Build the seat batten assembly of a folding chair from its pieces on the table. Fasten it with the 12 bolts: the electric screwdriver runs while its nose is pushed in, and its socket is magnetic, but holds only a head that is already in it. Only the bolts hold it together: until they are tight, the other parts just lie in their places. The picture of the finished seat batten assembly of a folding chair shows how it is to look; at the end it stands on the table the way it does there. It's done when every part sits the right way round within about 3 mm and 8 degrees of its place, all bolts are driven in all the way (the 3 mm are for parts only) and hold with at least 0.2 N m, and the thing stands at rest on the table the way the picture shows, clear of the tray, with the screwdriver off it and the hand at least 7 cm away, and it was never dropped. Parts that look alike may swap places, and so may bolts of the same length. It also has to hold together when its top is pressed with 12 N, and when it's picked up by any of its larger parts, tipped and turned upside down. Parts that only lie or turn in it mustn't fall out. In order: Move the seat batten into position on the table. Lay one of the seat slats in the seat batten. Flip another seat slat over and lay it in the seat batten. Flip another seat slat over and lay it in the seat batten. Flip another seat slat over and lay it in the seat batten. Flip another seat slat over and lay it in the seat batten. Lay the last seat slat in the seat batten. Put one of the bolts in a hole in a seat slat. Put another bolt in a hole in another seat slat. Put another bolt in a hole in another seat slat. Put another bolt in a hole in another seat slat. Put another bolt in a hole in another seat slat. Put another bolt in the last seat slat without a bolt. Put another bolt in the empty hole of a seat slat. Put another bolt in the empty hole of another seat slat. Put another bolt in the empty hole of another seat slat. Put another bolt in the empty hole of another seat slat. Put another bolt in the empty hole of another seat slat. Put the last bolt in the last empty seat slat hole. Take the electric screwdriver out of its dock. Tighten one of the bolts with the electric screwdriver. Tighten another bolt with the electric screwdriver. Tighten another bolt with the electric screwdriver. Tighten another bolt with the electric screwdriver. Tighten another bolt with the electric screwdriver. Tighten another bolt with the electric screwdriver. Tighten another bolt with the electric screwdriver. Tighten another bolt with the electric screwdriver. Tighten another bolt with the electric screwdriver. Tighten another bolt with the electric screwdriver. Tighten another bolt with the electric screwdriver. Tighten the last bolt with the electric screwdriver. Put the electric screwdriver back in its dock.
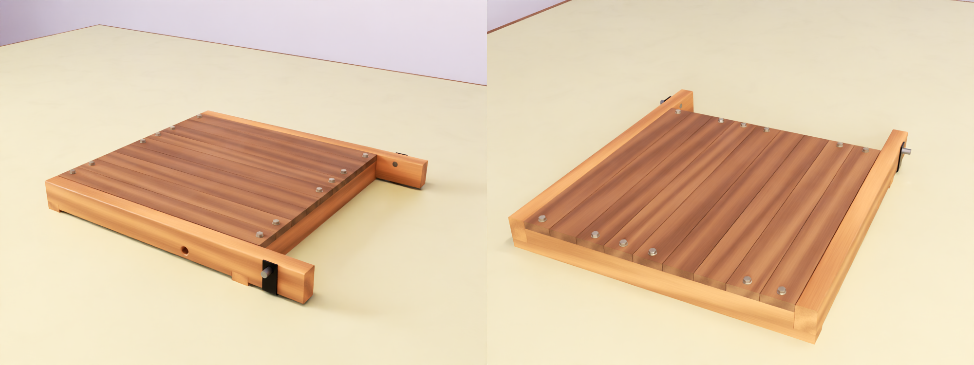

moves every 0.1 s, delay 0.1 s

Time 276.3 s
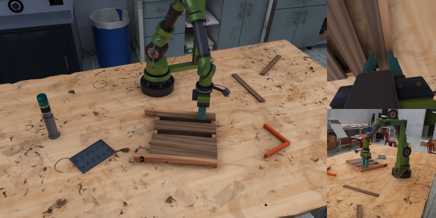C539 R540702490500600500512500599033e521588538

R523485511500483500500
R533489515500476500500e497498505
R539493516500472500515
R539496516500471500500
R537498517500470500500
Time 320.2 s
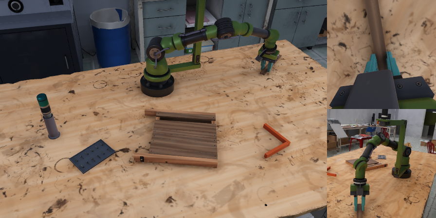C539 R640710592516597521579500439026e564631547

R486477484500507500500
R477483474500511500500
R470491467500514501500
R467498464500516501500
R466502463499517501500
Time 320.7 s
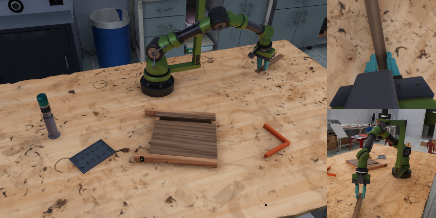C539 R629701580520596518566500425026e555616539

R467504463499517501500
R467504464500517500500
R469505466500515500500
R472507469500513501500
R477509475500511501500
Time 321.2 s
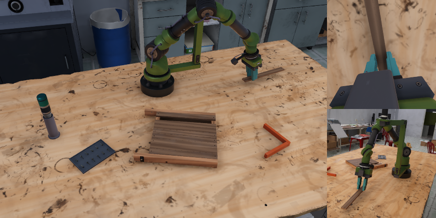C539 R611703561524597510540500409026e541602532

R482511481500508500500
R489512487500505500500
R495512493500503500500
R498511497
R499508500
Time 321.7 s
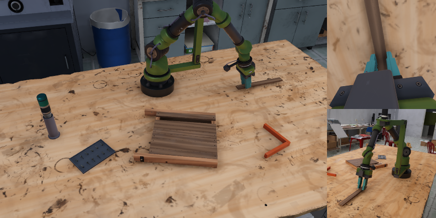C539 R604710553525597508530500404026e537599531

hold
R500501501
hold
hold
Re501497512
R500501500500500500518
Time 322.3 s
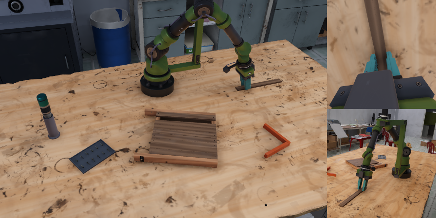C539 R604711553525597508530500404026e538600531

hold
hold
hold
hold
R501500500
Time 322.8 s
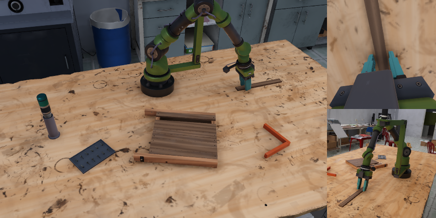C539 R603711553525597508529500404043e538599534

hold
hold
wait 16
R500496500
R500491500500500500504
R500486499498500505500
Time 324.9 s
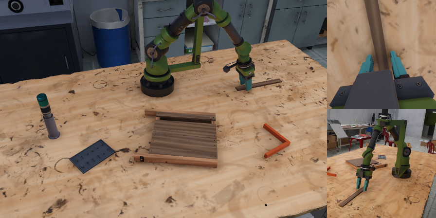C539 R604710553525597508530500404044e538599534

R501482498496501512500
R503482498495501515500
R505486499495500514500
R505492498497500510500
R504495499498500506500
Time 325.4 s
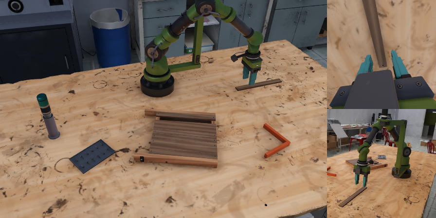C539 R605701552504600501529499404048e540600536

R502498500499500503500
R501499500
hold
R500500500500500500500
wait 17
R500500500500500500496
R500504501
R499508501
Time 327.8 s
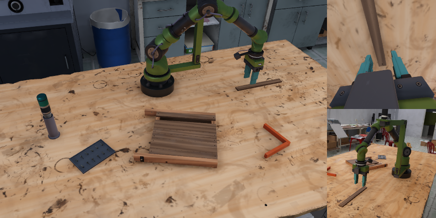C539 R606701552500600500529499404048e542601537

R499514503
R499518504500500500496
R498518503
R499514502501500500496
R500510501
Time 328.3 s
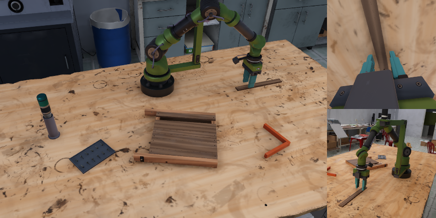C539 R606708554500600499529500404040e545604537

R500507500500500500496
hold
R500501500500500500496
hold
R500500500500500500496
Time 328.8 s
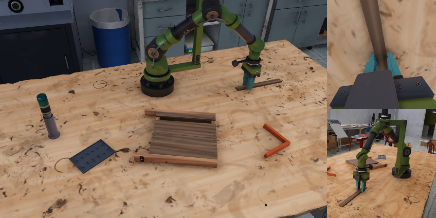C539 R605711554500600500529500404028e547606537

hold
R500499500500500500496
hold
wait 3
Re500498507
hold
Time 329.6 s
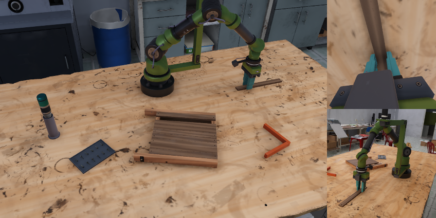C539 R605711554500600500529500404026e547606537

hold
R500499500
R500494500
R498487499
R490479493500501500500
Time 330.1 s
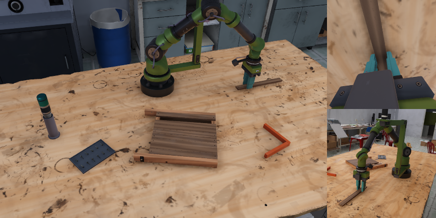C539 R605709554500600500529500404026e546605539

R481475486500502500500
R470481479500503500500
R463489474500504500500
R460494472500505500500
R459496472500505501500
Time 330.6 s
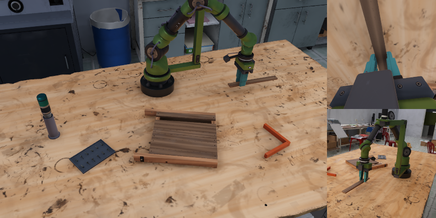C539 R591700544501600500524500403026e533594537

R458498472500505501500
R458499472500505501500
R459498471500505500500
R459498471500505500500
R458498471499506501500
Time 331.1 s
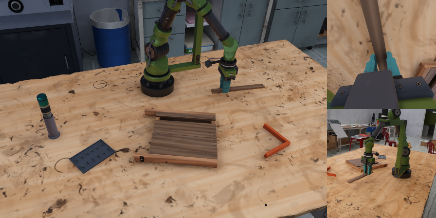C539 R570699530501600500515500401026e516586537

R458498471499506501500
R459498471500505500500
R459498471500505500500
R459498472500506501500
R459498472500506501500
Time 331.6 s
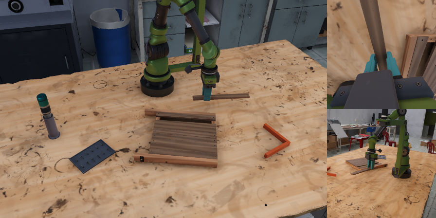C539 R547698515501600500505500400026e503582542

R458498471500505500500
R458499470499505500500
R458499471499505501500
R459499472500504501500
R462500473500504500500
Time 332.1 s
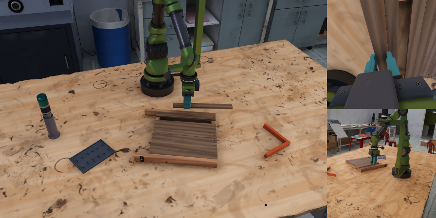C539 R522697498500600500494500400026e497581543

R465502475500504500500
R471504479499503501500
R478505485499502501500
R488506491
R495507496
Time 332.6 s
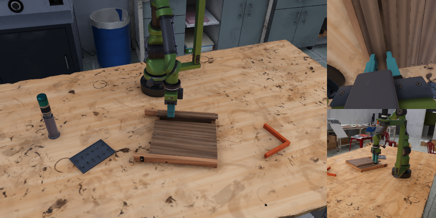C539 R506699487500600500489500401026e494582537

hold
R500501500
hold
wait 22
R500501500501500500500
R500502500504501499500
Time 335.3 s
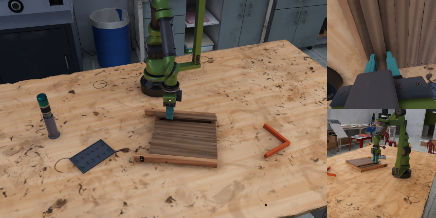C539 R506700487500600499489499401026e494583535

R499504500507501499500
R499504500507500499500
R499503500506500499500
R500503500504500499500
R500504500502500500500
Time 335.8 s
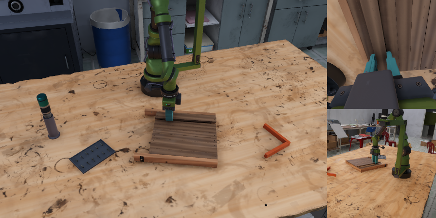C539 R505702487502600510488510401026e494585529

R500503500
R500502499
R500501498
R500500498499500500500
R500501498496500500500
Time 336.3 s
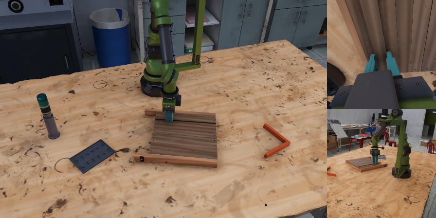C539 R505703486502599512488512401026e494586527

R500501499492500501500
R500501500492500501500
R500501500493500500500
R500501500
R500501500
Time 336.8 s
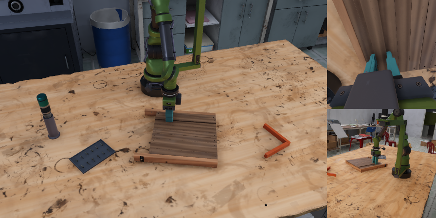C539 R505704486501600500488501401026e495584531

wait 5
R500501500500500500515
R500500500500500500507
hold
hold
R500500500500500500496
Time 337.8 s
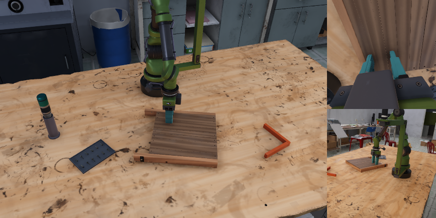C539 R505704486501600500488500401041e495584532

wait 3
R500500500500500500496
hold
hold
R500500500500500500506
hold
hold
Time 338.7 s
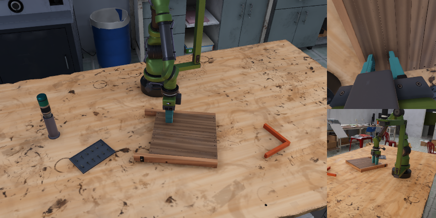C539 R505704486501600500488500401037e495584531

hold
hold
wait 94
R499496500
R499490499
R491486493500502498500
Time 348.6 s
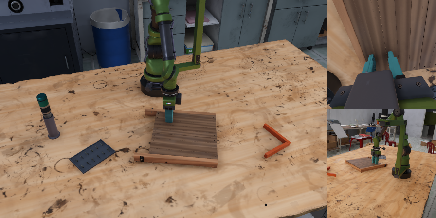C539 R505703486501600500488500401033e494584532

R478486485500505495496
R467490478499509492500
R461495474498510490500
R459499472497511489500
R458502470497512489496
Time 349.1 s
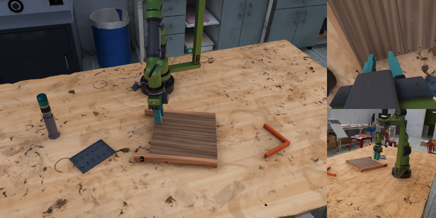C539 R492698478511599498477500403030e489584532

R458503470496512488500
R458502470495513488496
R458502469495513489500
R457502469494513489496
R457503469493512490500
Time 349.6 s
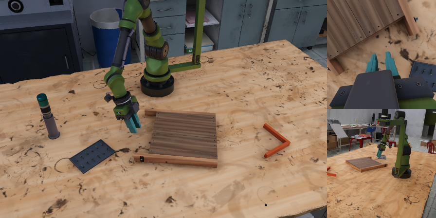C539 R472698463530595487457501410022e474591521

R457502469493512490497e471521484
R458502470493512491500e478522482
R459503471493511492500e481523481
R465505475494509494500e485523482
R472506481496507495500
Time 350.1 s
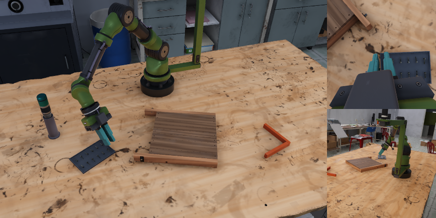C539 R448700447542585468438501422015e459603511

R482506487497504497500
R491508493498502499500
R498506497
R500503500
hold
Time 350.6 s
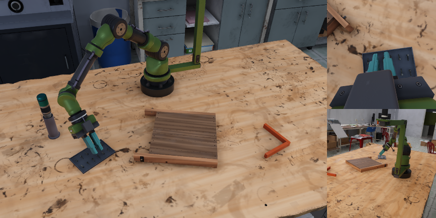C539 R437704439544580459431500427015e454610507

hold
hold
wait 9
R500501500499500499497
R500503500497500497507
R500506500494500494500
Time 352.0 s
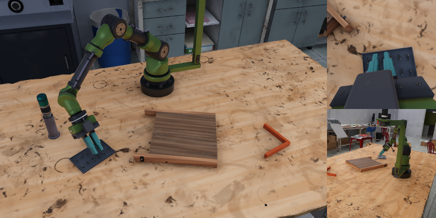C539 R437704439544580458431500427015e454610508

R500508499492500491500
R499509499493500492500
R499508499495500495500
R500505500
hold
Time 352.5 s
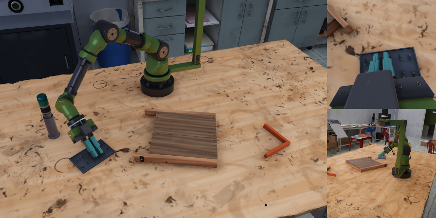C539 R437708439553569450431500427012e446616509

hold
R500500500
hold
Re497501502
R500501500
R500502500
R500503500
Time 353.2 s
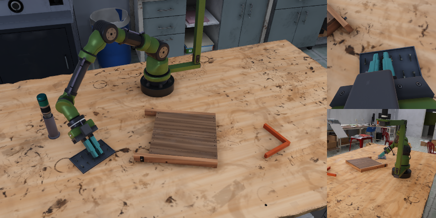C539 R437708439553568450431500427012e445616510

R500504500
R500505500
hold
R500504501
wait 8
R500503502
R499502502501500500488
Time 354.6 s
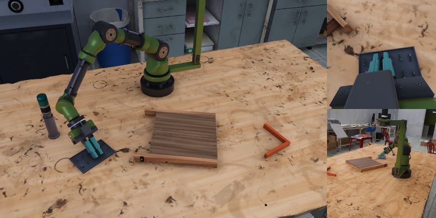C539 R437709439553568449431500427012e444617510

hold
hold
hold
hold
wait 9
R500498501
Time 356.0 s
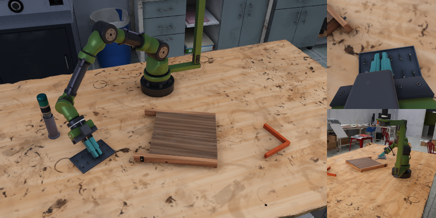C539 R437709439553568450431500427006e444617510

R500492501e509494496
R508484500502498502500e522487492
R520478499504495505500e532479492
R533481500507493508500
R544488500509491510500
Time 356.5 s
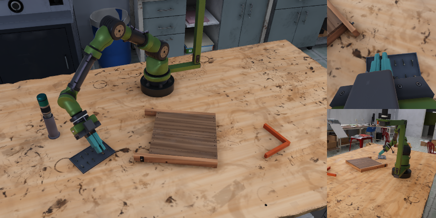C539 R442702439552573455435500424006e452611507

R549494500510490511500
R550498500511490512500
R549499501511489514500
R549500501510488515500
R549499501509489516500
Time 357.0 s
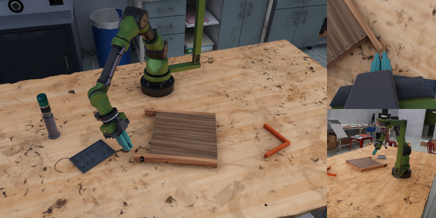C539 R469699439539590480450502413006e474601505

R549499501509489516500
R548499501508488517500
R548499500507488517500
R547499499506488518500
R547498498505488518500
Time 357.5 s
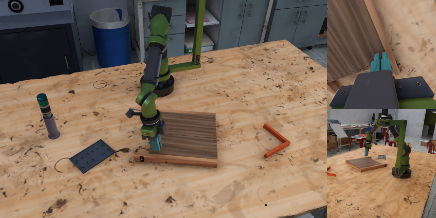C539 R493699439514599499467503406006e497600504

R547498497504488518500
R547498496503488519500
R548497496502488518500
R547496496501489518500
R547497496500489517500
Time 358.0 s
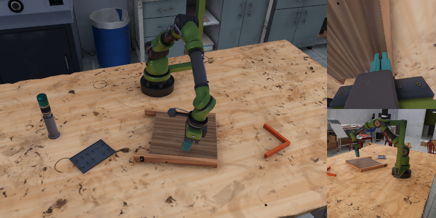C539 R521697437475597505490503400006e519607503

R548497496499489517500
R547498496499490515500
R544500496499491513500
R536504496498493511500
R528508497498494509500
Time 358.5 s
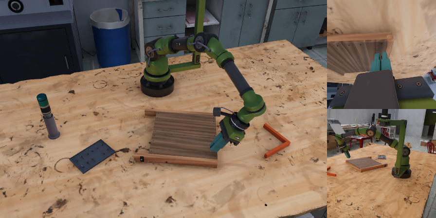C539 R543696434450587498507501400006e539625503

R517510498499496505500
R507510499
R501507500500500500500
R500503500
hold
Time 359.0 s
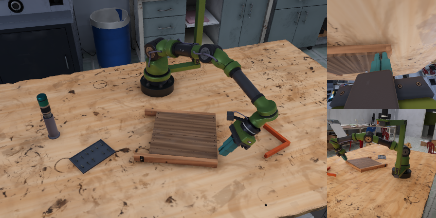C539 R552700434443582493513501401006e544636502

hold
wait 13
R499500500
R496501500
R493501500
R492502500
